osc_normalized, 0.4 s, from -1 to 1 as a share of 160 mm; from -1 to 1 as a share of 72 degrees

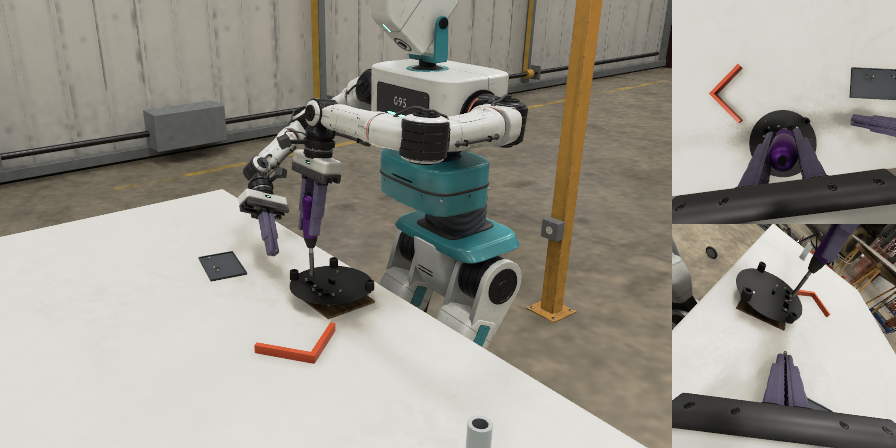R 431 -156 60, 23 77 -60, 91 4 40, 2. L 427 39 189, 17 1 -99, 5 -100 0, 33. Base. Camera 1081 1237 751, -48 -79 -38, -85 52 -2

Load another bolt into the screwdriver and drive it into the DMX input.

[-0.296, 0.263, 0.078, 0.358, 0.195, -0.133, 1.00, -0.153, -0.437, 0.166, 0.000, 0.000, 0.000, 0.64, 0.000, 0.000, 0.000]
